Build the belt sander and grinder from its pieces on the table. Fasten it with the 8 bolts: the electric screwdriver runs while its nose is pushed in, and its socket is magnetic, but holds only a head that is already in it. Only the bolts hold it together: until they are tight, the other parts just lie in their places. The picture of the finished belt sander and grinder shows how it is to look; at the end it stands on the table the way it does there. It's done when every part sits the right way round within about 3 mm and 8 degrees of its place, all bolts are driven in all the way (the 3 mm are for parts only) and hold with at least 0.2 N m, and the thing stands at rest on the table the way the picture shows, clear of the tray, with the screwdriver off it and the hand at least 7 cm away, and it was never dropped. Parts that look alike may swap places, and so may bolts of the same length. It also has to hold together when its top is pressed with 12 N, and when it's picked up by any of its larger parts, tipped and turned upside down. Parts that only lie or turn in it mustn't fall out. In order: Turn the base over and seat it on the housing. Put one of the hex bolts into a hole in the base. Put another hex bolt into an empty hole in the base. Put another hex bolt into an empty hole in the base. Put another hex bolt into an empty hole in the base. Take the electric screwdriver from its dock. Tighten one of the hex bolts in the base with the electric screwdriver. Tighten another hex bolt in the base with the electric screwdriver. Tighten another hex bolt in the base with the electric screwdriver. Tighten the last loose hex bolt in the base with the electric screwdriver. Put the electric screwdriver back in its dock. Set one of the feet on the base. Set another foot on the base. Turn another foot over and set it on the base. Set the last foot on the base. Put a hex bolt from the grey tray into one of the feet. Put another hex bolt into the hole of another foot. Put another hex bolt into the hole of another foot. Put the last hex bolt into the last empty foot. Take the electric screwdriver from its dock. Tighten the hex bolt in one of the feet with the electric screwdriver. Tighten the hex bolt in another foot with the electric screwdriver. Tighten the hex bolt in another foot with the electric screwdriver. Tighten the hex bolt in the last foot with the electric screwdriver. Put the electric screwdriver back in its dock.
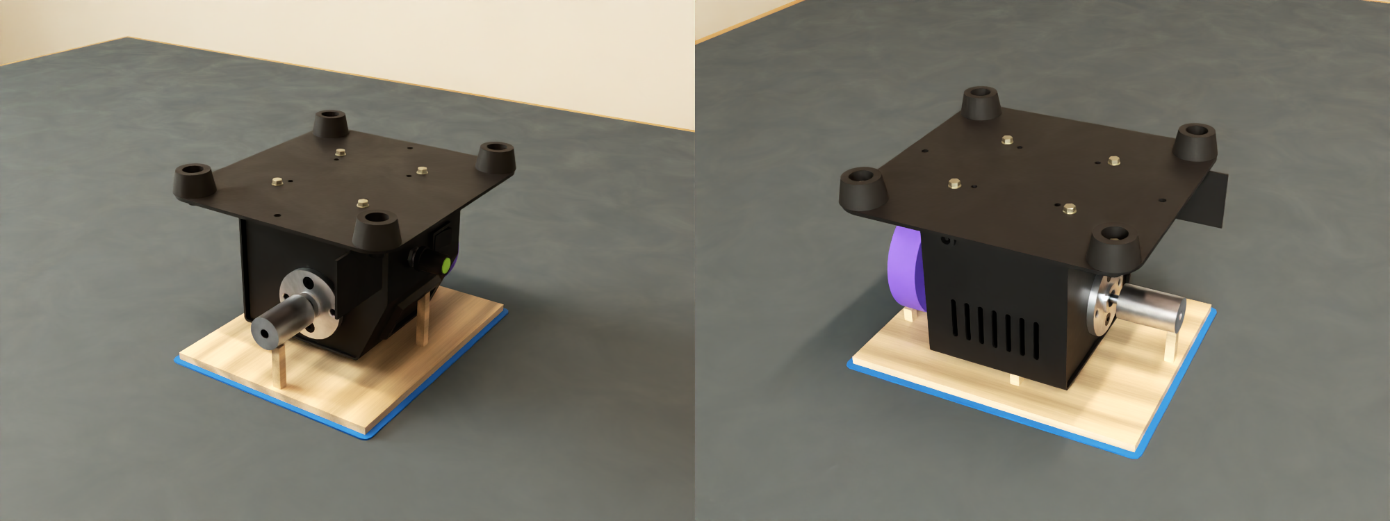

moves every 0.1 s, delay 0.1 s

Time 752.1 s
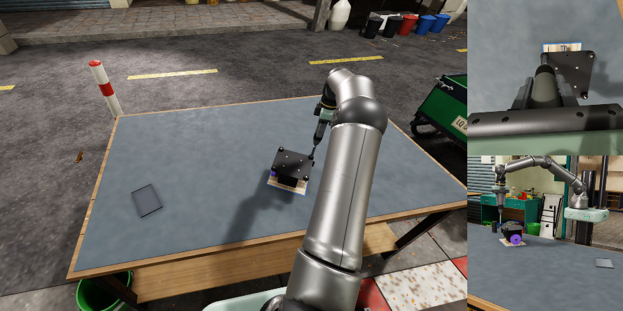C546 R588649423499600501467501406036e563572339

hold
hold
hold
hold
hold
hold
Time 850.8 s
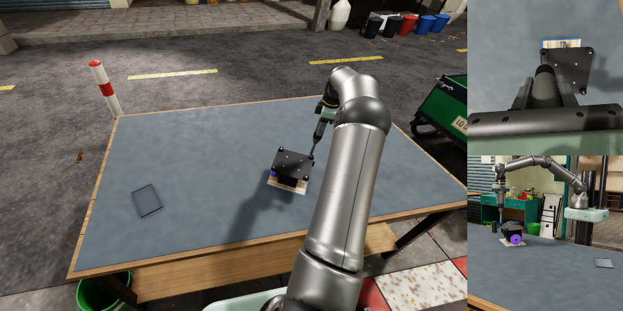C546 R587648423496600502467501406035e564571338

hold
hold
hold
hold
hold
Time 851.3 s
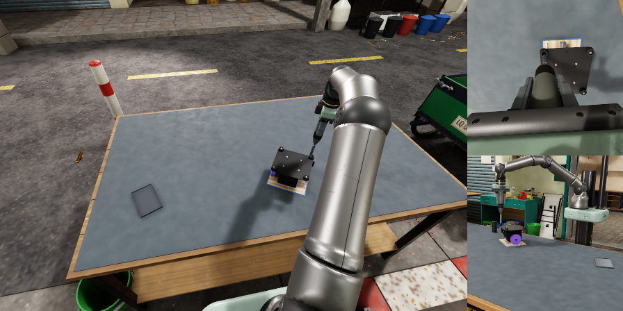C546 R587648423496600502467501406035e564571338

hold
hold
hold
hold
hold
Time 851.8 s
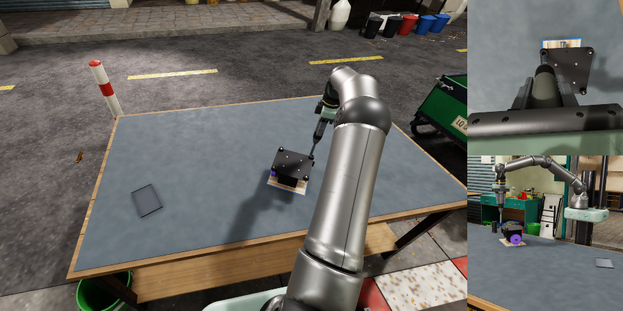C546 R587648423496600502467501406035e564571338

hold
hold
hold
hold
hold
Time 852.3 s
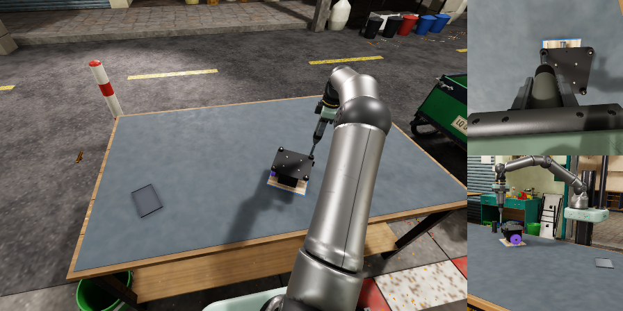C546 R587648423496600502467501406035e564571338

hold
hold
hold
hold
hold
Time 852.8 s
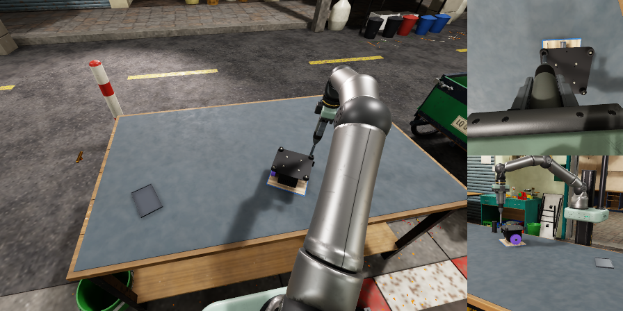C546 R587648423496600502467501406035e564571338

hold
hold
hold
hold
hold
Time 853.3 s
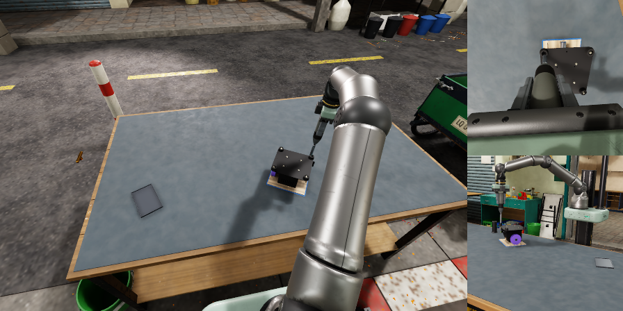C546 R587648423496600502467501406035e564571338

hold
hold
hold
hold
hold
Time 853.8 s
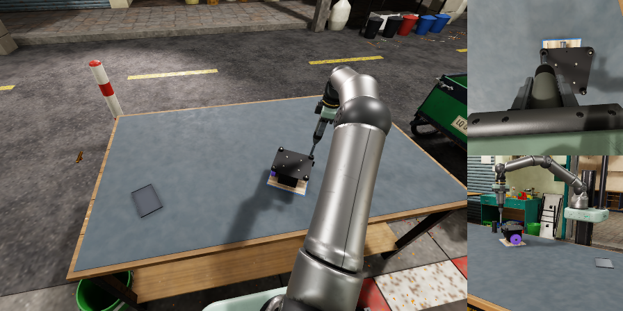C546 R587648423496600502467501406035e564571338

hold
hold
R501498499
hold
R501499499
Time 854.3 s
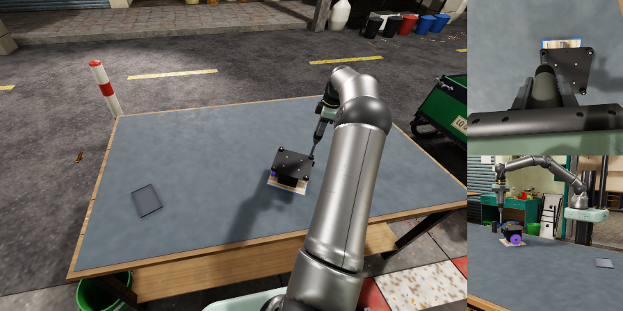C546 R588648423496600502467501406035e564571338

R500499499
R499499499
hold
R499499499
R499498499
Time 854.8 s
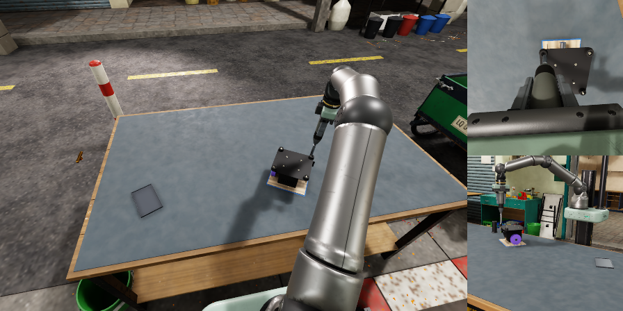C546 R587648423496600502467501406035e564570337

R498498499
hold
R499499499
hold
hold
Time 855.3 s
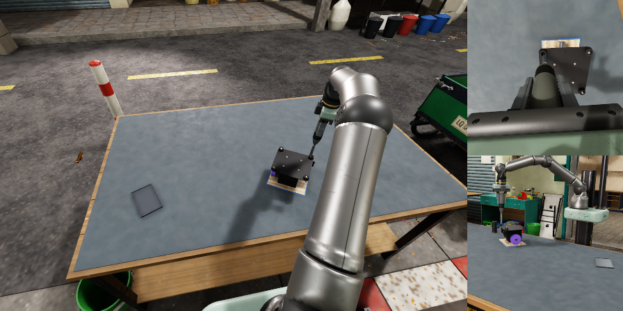C546 R587648422496600502467501406035e563570337

hold
hold
hold
hold
hold
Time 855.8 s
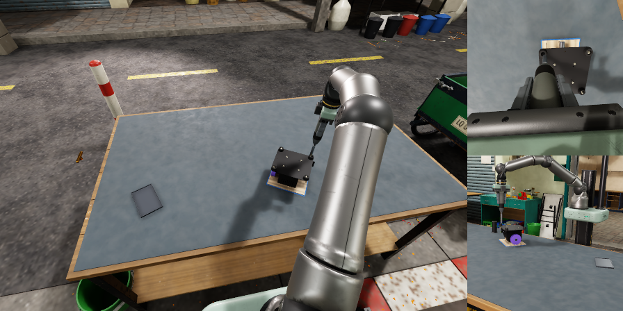C546 R587648422496600502467501406035e563570337

hold
hold
hold
hold
R501499501
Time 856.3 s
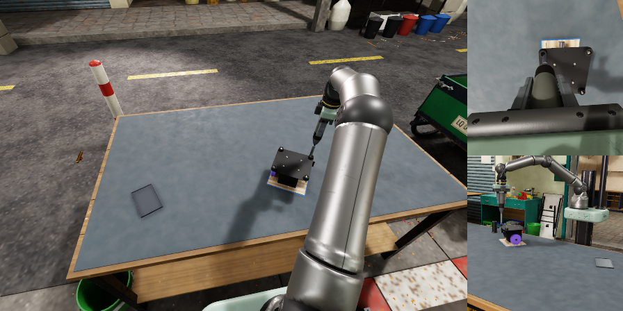C546 R587648422496600502467501406035e563570337

R502499501
R502499501
R502498500
R502499500
hold
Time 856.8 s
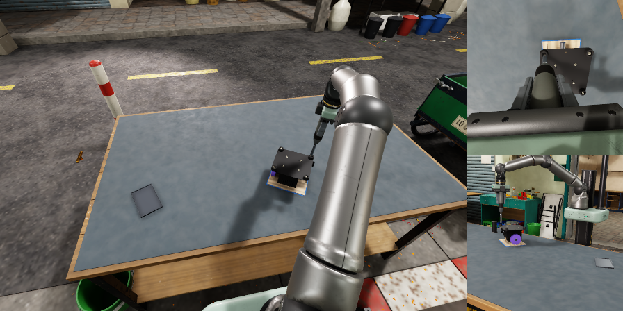C546 R588648423496600502467501406035e564571338

hold
R500498500
hold
hold
hold
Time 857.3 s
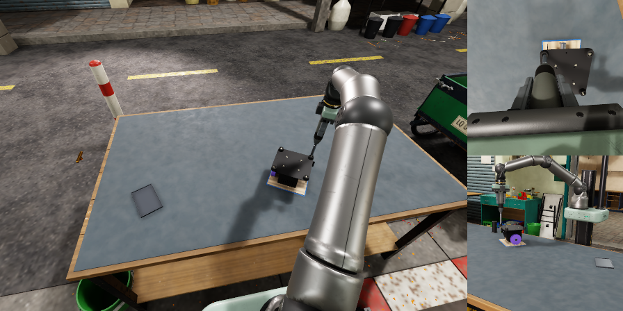C546 R588648423496600502467501406035e564571338

hold
hold
hold
hold
hold
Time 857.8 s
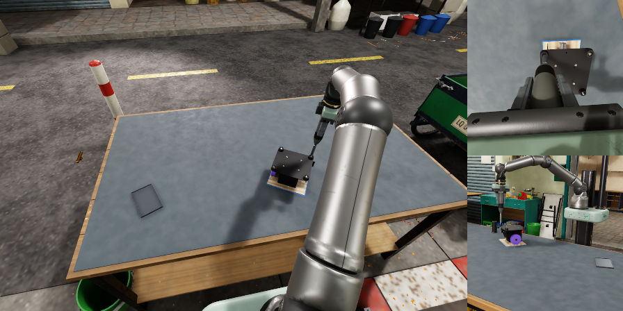C546 R588648423496600502467501406035e564571338

hold
hold
hold
hold
hold
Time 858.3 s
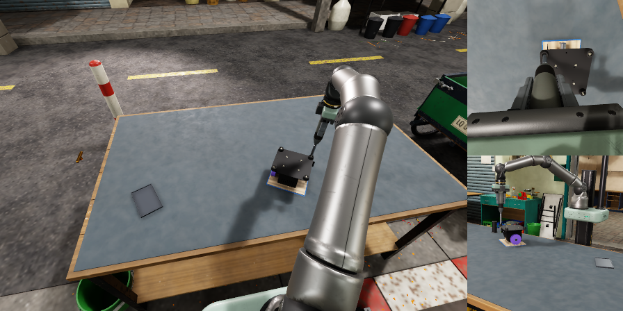C546 R588648423496600502467501406035e564571338

hold
hold
hold
hold
hold
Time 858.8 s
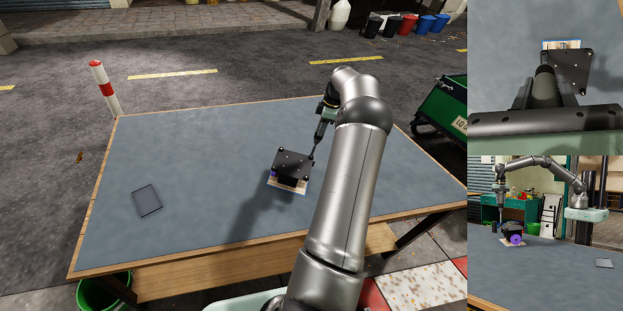C546 R588648423496600502467501406035e564571338

hold
hold
hold
hold
hold
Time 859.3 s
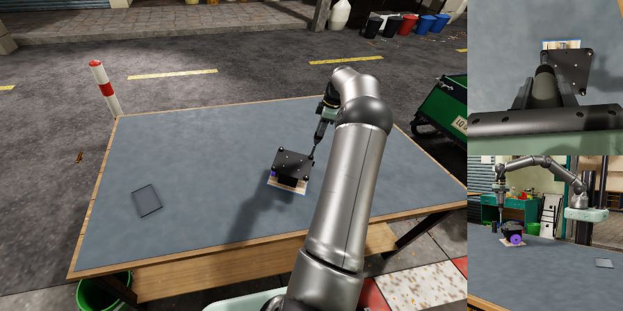C546 R588648423496600502467501406035e564571338

hold
hold
hold
hold
hold
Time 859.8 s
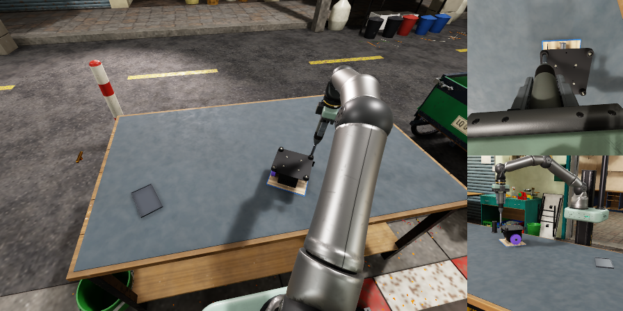C546 R588648423496600502467501406035e564571338

hold
hold
hold
hold
hold
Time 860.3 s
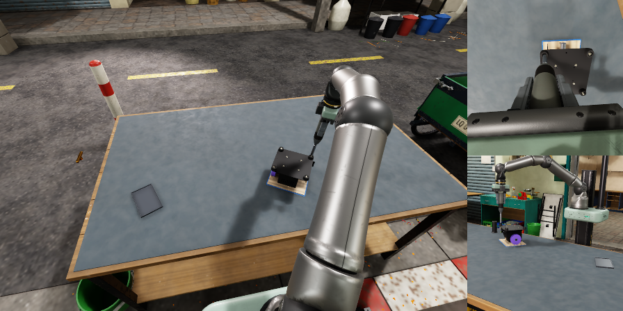C546 R588648423496600502467501406035e564571338

hold
hold
hold
hold
hold
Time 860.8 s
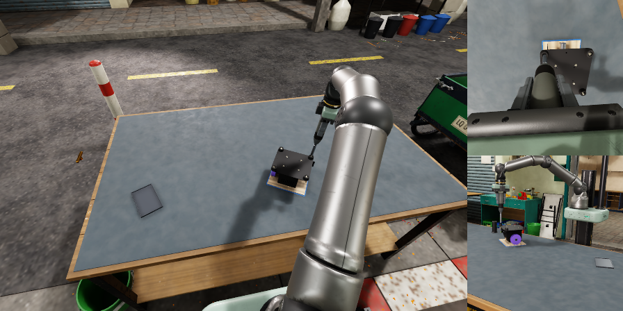C546 R588648423496600502467501406035e564571338

hold
hold
hold
hold
hold
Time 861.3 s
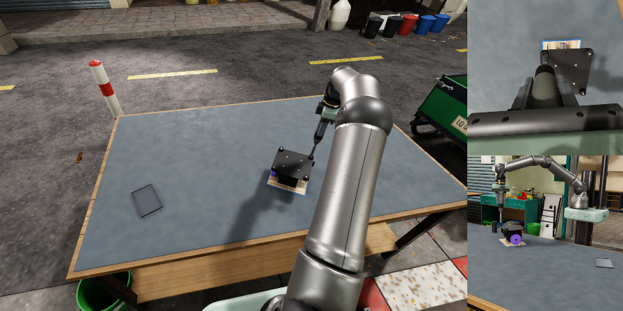C546 R588648423496600502467501406035e564571338

hold
hold
hold
hold
hold
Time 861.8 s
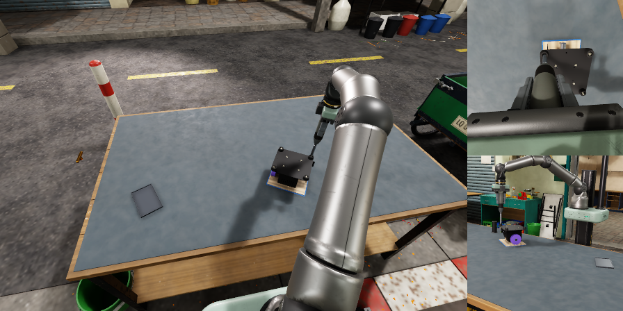C546 R588648423496600502467501406035e564571338

hold
hold
hold
hold
hold
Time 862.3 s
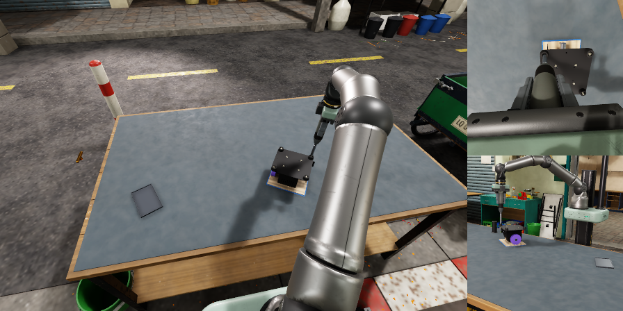C546 R588648423496600502467501406035e564571338

hold
hold
hold
hold
hold
hold
